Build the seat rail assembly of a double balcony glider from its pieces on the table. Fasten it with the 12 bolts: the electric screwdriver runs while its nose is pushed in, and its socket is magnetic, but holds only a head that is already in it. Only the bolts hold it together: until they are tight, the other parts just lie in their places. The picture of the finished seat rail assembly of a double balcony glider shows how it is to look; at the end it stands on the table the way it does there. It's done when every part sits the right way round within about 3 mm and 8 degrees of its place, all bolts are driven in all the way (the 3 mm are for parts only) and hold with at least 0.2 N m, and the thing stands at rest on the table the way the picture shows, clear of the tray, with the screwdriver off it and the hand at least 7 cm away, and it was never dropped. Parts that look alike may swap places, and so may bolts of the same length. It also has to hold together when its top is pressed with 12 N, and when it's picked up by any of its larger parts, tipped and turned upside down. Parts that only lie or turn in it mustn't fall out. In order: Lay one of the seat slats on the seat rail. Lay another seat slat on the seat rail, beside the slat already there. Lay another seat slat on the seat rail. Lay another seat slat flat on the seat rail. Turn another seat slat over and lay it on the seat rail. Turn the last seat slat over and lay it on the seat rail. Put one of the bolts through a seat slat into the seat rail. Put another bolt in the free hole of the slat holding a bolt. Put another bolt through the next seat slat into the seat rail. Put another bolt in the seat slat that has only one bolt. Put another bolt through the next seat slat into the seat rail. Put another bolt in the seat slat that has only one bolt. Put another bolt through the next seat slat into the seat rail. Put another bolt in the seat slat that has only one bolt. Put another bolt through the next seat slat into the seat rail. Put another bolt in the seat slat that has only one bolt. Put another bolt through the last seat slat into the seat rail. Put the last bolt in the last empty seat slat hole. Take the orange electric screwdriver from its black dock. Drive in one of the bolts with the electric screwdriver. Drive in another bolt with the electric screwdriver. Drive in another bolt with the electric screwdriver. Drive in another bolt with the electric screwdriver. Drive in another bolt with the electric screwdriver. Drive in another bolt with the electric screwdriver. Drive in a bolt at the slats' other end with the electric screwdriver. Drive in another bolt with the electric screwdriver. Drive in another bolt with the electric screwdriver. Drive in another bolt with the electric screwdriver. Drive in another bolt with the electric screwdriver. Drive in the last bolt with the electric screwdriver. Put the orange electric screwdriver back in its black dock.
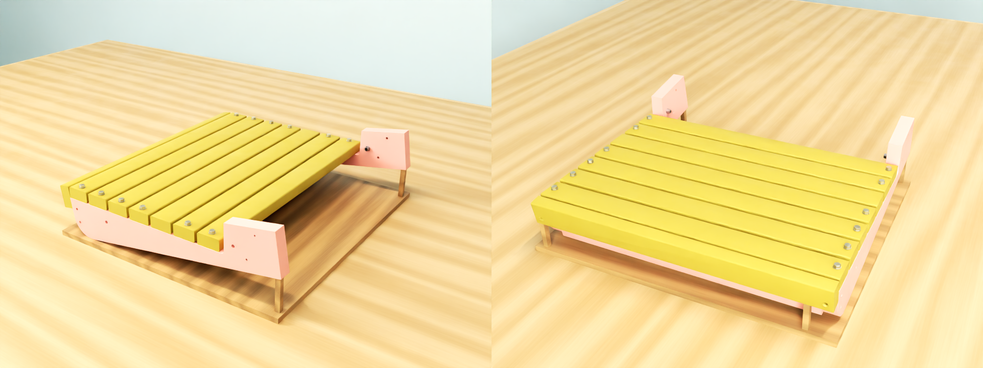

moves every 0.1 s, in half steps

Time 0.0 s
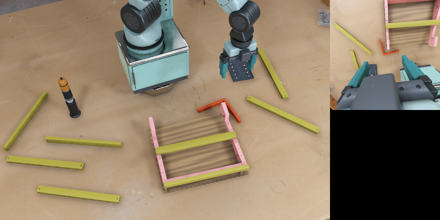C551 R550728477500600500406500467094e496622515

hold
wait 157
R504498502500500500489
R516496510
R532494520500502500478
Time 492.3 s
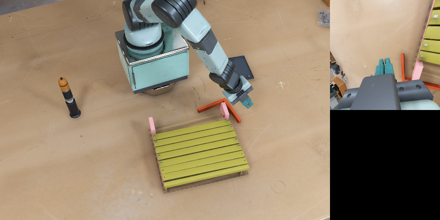C551 R566773474550586506421548463006e496652469

R444498414524542507500
R438498419524542507500
R432502421525540508500
R428502422524540507500
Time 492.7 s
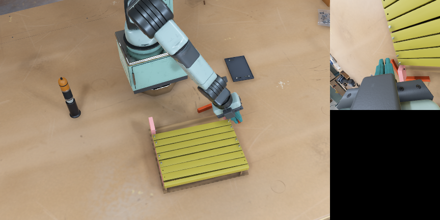C551 R553773456547588506412547498006e480654462

R431502425524540504500
R429502426525542505500
R426502429525542505500
R424500433524540504500e440514493
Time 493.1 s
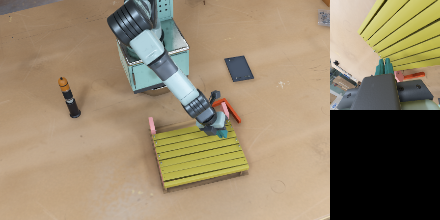C551 R538773440546588508415541533006e466657459

R418498438524540504500
R415498443524540504500
R412500450523540502500
R407502453524540501500
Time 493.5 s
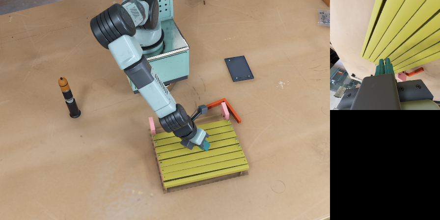C551 R520773428547588510428531563006e454659458

R406504455524540501500e444518502
R406508458524538501500
R406510461524538501500
R408510464523538499500
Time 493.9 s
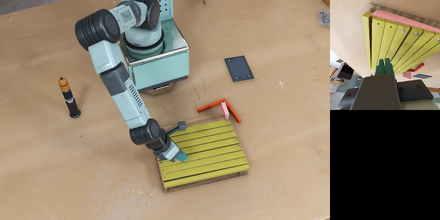C551 R500774419550586512450517585006e443663459

R413512473522534498500
R420514478520530499500
R434514482516526500500
R446514485513520500500
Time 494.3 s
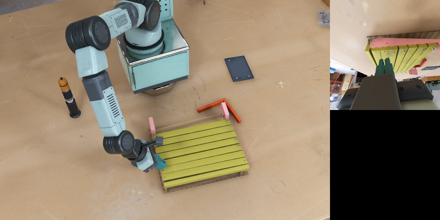C551 R483777414553584513471504596006e435668459

R463512489509514498500
R479512494504510499500
R492508496503504500500
hold
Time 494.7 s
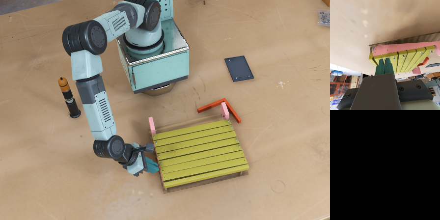C551 R477779412555583512479500598006e433671459

hold
hold
hold
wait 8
R504502502
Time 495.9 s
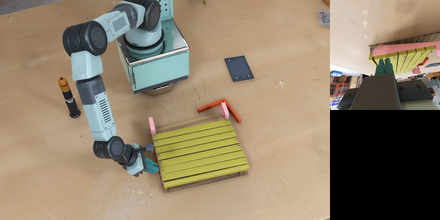C551 R477779412555583513478499598006e433671458

R515506506
R522508508
R519510508
R514510504
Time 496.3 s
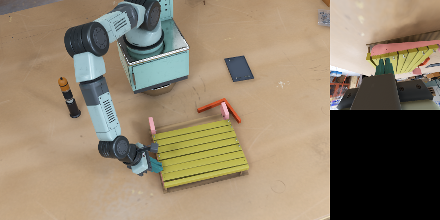C551 R481781413555583513478499598006e434671458

R507506502
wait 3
R500500500
hold
R500502500
hold
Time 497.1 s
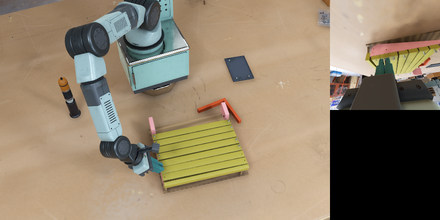C551 R482782414555583513478499598006e435672457

R500504500
R500504500
R500504500
R500504500
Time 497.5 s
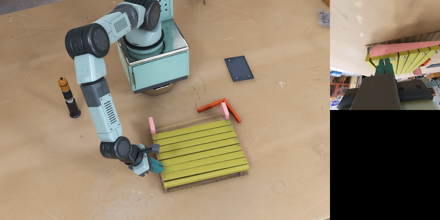C551 R482783414555583513478499598006e435672457

R500506500
R500508500
R500510500
R500510500
